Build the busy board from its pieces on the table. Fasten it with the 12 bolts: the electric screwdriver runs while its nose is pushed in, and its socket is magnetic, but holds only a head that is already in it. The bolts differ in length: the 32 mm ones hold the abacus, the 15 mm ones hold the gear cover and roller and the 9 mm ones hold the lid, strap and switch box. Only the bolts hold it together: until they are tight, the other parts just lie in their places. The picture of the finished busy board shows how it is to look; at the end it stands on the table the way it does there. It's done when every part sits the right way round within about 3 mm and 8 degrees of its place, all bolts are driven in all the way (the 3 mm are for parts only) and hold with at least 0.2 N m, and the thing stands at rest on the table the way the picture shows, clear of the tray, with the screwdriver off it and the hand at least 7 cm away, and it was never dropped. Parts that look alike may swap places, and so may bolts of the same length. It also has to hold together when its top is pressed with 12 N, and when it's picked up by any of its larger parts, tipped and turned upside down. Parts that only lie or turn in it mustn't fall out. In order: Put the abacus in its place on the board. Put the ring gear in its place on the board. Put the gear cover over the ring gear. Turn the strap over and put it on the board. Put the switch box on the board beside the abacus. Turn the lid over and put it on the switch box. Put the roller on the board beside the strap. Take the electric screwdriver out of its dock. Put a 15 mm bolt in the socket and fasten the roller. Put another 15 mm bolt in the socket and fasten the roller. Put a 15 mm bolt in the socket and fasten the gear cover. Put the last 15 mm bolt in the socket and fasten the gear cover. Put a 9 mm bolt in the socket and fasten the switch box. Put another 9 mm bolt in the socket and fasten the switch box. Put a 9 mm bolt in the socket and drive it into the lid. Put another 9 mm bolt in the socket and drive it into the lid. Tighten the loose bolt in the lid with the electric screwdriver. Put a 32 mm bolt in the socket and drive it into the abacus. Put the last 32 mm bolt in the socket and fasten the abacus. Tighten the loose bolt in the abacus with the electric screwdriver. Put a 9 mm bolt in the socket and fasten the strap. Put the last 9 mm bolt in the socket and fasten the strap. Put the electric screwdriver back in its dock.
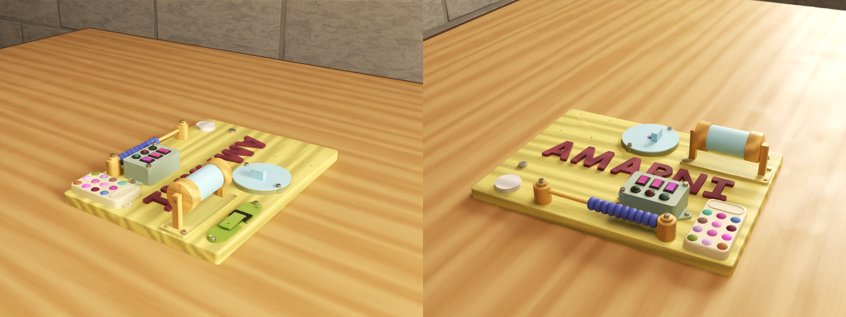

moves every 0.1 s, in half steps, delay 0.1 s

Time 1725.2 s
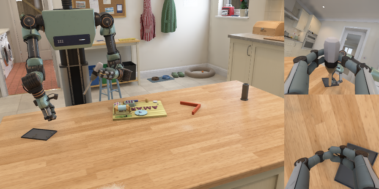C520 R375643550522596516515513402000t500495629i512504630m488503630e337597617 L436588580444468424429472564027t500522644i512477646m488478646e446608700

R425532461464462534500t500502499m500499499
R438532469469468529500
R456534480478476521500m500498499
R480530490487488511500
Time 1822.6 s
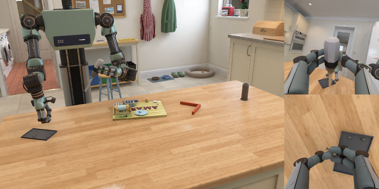C520 R373644549518598511495512401000t500495628i512504630m488504630e337598619 L437584580430465437439482578027t500522644i512478646m488478646e454606692

R572468542529528460500i500497499
R571468544529526460500m500497499
R573470544529526460500
R577470545529528460500t500503498
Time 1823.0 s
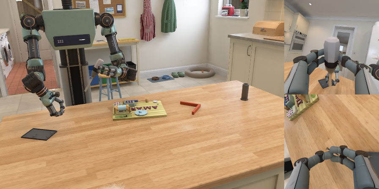C520 R390637558549584524483536408000t500495629i512504630m488504630e336599620 L437584581430465437439482578027t500522644i512478646m488478646e454606692

R571472544527526462500
R562474539524522465500
R546480531519516474500
R529486522513510483500
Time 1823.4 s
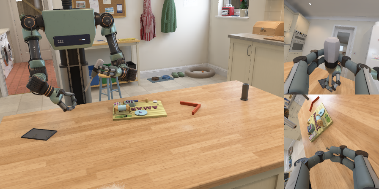C520 R405631567573563527480558421000t500495629i512504630m488503630e336602627 L437584581430465437439482578027t500522644i512478646m488478646e454606692

R513492512506506491500
hold
hold
hold
hold
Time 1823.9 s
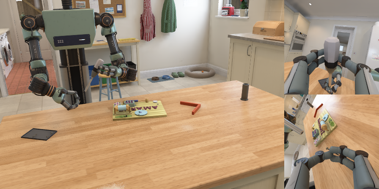C520 R407630569577557527480563425000t500495629i512504630m488503630e337603629 L437584581430465437439482578027t500522644i512478646m488478646e454606692

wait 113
L498498501
L496508499492510500500
L495520497483520502500
L495526495479526503500
L493526494477528502500
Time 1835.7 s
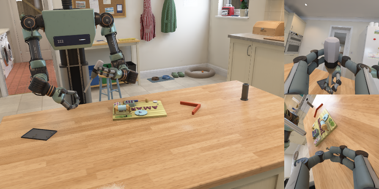C520 R407630569577558527480562424000t500495629i512504630m488503630e337603629 L436586580426461445445487583027t500522644i512478646m488478646e454606687

L493526494477528502500
L491526495479528501500
L488524497484520500500
L486520496490512499500
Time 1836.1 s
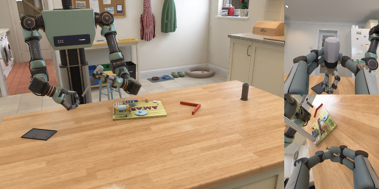C520 R407630569577558527480563425000t500495629i512504630m488503630e337603629 L435593579418452469464501593027t500522644i512478646m488478646e455602669

L488512499
hold
R499498502 L499496502500500500500
L499496502
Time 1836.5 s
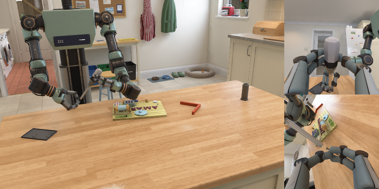C520 R407630569577557527480563425000t500495629i512504630m488503630e337603629 L433596579416451476469505595027t500522644i512478646m488478646e455600663

hold
hold
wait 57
L499498502
L499500502
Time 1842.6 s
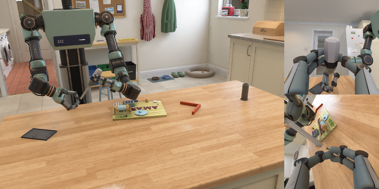C520 R407630569577557527480563425000t500495629i512504630m488503630e337603629 L433596579416451476469505595027t500522644i512478646m488478646e455600663

L499502502
hold
L498500501
L496500501
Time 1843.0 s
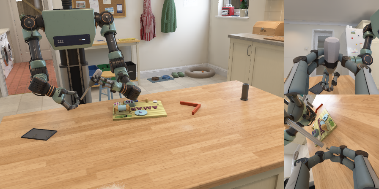C520 R407630569577557527480563425000t500495629i512504630m488503630e337603629 L433597579416451476469505595027t500522644i512478646m488478646e455599662

L496500501
L496500501
L496500501
L496502501
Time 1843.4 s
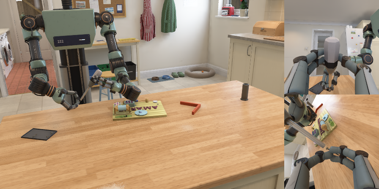C520 R407630569577557527480563425000t500495629i512504630m488503630e337603629 L433598578416451476469505595027t500522644i512478646m488478646e455599662

L496502501
L496500501
L495498503
L495498503
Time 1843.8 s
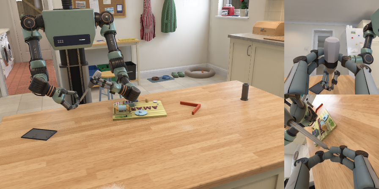C520 R407630569577557527480563425000t500495629i512504630m488503630e337603629 L432599578416451476469505595027t500522644i512478646m488478646e454599661

L496500501
hold
L498498501
hold
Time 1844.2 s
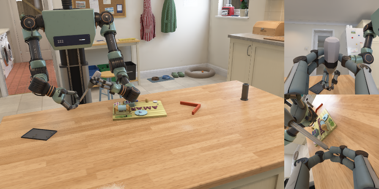C520 R407630569577558527480563425000t500495629i512504630m488503630e337603629 L432599578416451476469505595027t500522644i512478646m488478646e454599661

L497498503
hold
R499496502 L499494502
L503492503
L505490505
L503490505
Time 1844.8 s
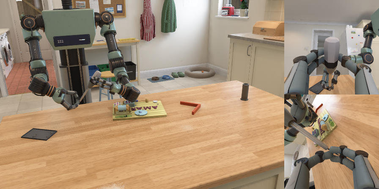C520 R407630569577557527480563425000t500495629i512504630m488503630e337603629 L432599578416451476469505595027t500522644i512478646m488478646e454599661

hold
hold
hold
hold
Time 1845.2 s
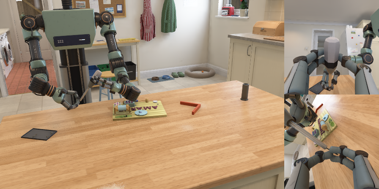C520 R408630569577557527480563425000t500495629i512504630m488503630e337603629 L432598578416451476469505595027t500522644i512478646m488478646e455599661

hold
hold
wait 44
R498500501t500501499i500499499m500500499 L499494502
R497502503t500496500i500505500m500505500 L501490504
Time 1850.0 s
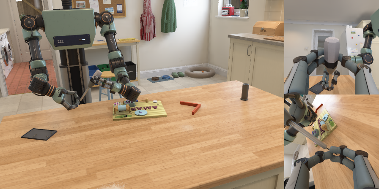C520 R407630569577557527480563425000t500495629i512504630m488503630e337603629 L433598578416451476469505595027t500522644i512478646m488478646e455599661

R495506503t500491501i500510500m500510500 L509480506
R494508500t500490502i500511501m500511501 L518470509
R494504500t500493501m500508501 L528464518501500498500
Rt500496500 L533466530502502492500
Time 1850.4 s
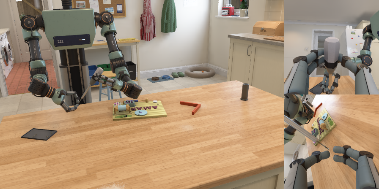C520 R406632569577558527480563425009t500486630i512513630m488512630e336603629 L436594580416451476469505595027t500522644i512478646m488478646e456600663

R499498502498500499500 L543474547505502483500
L549488565507504475500
L552500578510506470500
L551502582511506468500
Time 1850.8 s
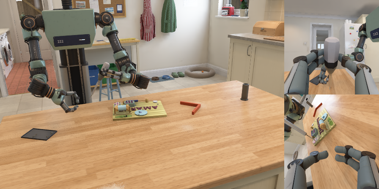C520 R406632569577558527480562424014t500484629i512515631m488515631e336603629 L445591591409466476472505596027t500522644i512478646m488478646e465601674

L549500581509506467500
L549500579509506465500
L548502577511506466500
L548504575511506468500
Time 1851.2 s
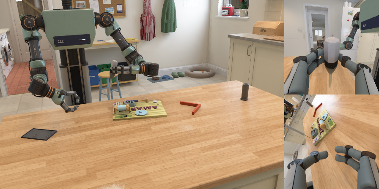C520 R406632569577558527480562424014t500484629i512515631m488515631e336603629 L457593608403493478478504597027t500522644i512478646m488478646e480595691

L544512570508504471500
L536520559507504475500
L524526542505504483500
L511528520
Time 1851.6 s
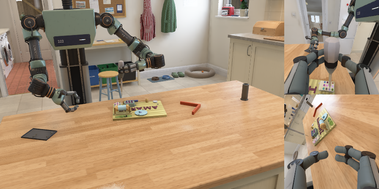C520 R407632569577558527480562424014t500484629i512515631m488515631e336603629 L466597622403515481481502598027t500522644i512478646m488478646e493584705

L501520504
hold
hold
L498498501501500498500
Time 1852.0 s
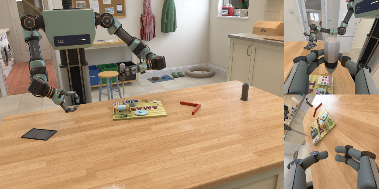C520 R406632569577558527480562424014t500484629i512515631m488515631e336603629 L467601623403516482482502598027t500522644i512478646m488478646e493584706

hold
L498496501
hold
hold
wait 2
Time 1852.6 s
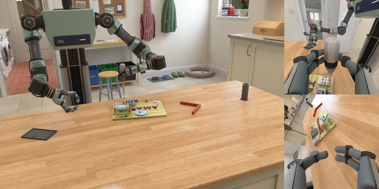C520 R407632569577558527480562424014t500484629i512515631m488515631e336603629 L467602623403517482482501598027t500522644i512478646m488478646e493584706

hold
hold
hold
hold
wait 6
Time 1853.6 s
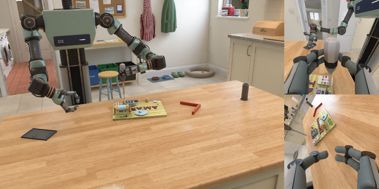C520 R407632569577558527480562424014t500484629i512515631m488515631e336603629 L467602623403517482482501598027t500522644i512478646m488478646e493584706

hold
hold
hold
hold
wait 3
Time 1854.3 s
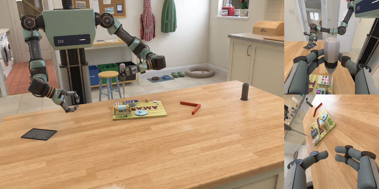C520 R407632569577558527480562424014t500484629i512515631m488515631e336603629 L467602623403517482482501598027t500522644i512478646m488478646e493584706

hold
hold
hold
hold
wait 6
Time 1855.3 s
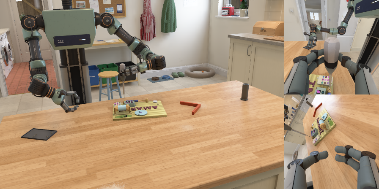C520 R407632569577558527480562424014t500484629i512515631m488515631e336603629 L467602623403517482482501598027t500522644i512478646m488478646e493584706

hold
hold
hold
hold
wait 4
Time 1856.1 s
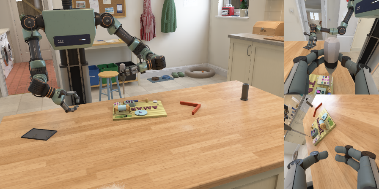C520 R407632569577558527480562424014t500484629i512515631m488515631e336603629 L467602623403517482482501598027t500522644i512478646m488478646e493584706

hold
hold
hold
hold
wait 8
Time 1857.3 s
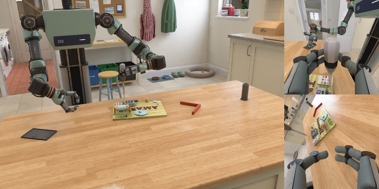C520 R407632569577558527480562424014t500484629i512515631m488515631e336603629 L467602623403517482482501598027t500522644i512478646m488478646e493584706

hold
hold
hold
hold
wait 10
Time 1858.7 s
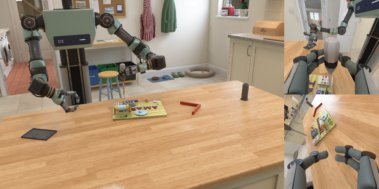C520 R407632569577558527480562424014t500484629i512515631m488515631e336603629 L467602623403517482482501598027t500522644i512478646m488478646e493584706

hold
hold
hold
hold
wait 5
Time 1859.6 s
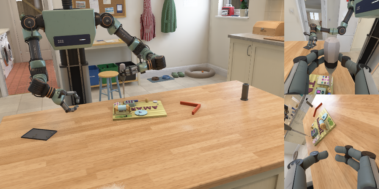C520 R407632569577558527480562424014t500484629i512515631m488515631e336603629 L467602623403517482482501598027t500522644i512478646m488478646e493584706

hold
hold
hold
hold
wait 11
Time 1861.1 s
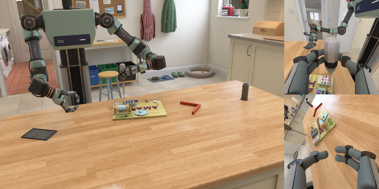C520 R407632569577558527480562424014t500484629i512515631m488515631e336603629 L467602623403517482482501598027t500522644i512478646m488478646e493584706

hold
hold
hold
hold
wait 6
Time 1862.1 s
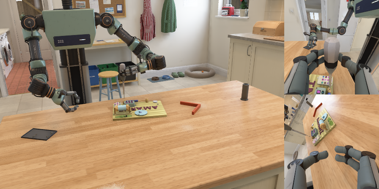C520 R407632569577558527480562424014t500484629i512515631m488515631e336603629 L467602623403517482482501598027t500522644i512478646m488478646e493584706

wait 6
L502498501
hold
L498500501
L498500501
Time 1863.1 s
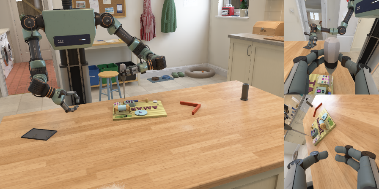C520 R407632569577558527480562424014t500484629i512515631m488515631e336603629 L468602623403517482482501598027t500522644i512478646m488478646e493584706

L498500501
L498500501
L498502501
hold
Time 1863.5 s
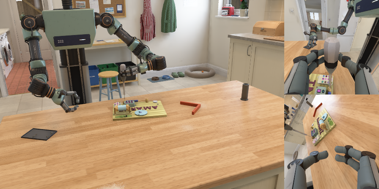C520 R407632569577558527480562424014t500484629i512515631m488515631e336603629 L468603623403517482482501598027t500522644i512478646m488478646e493584706

L497500503
L497500503
L498502501
hold
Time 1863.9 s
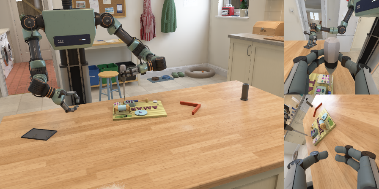C520 R407632569577558527480562424014t500484629i512515631m488515631e336603629 L468604623403517482482501598027t500522644i512478646m488478646e493584705

L496500501
hold
L498496501
hold
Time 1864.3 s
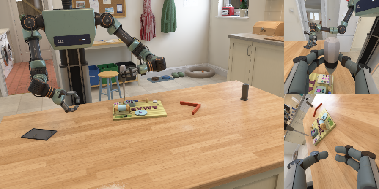C520 R406632569577558527480562424014t500484629i512515631m488515631e336603629 L468604623403517482482502598027t500522644i512478646m488478646e492585705

hold
hold
hold
hold
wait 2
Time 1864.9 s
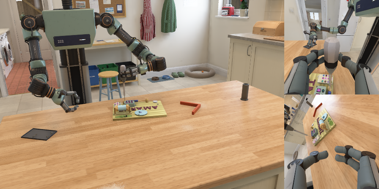C520 R407632569577558527480562424014t500484629i512515631m488515631e336603629 L468604623403517482482501598027t500522644i512478646m488478646e492585705

hold
hold
hold
L498492501
L495488503
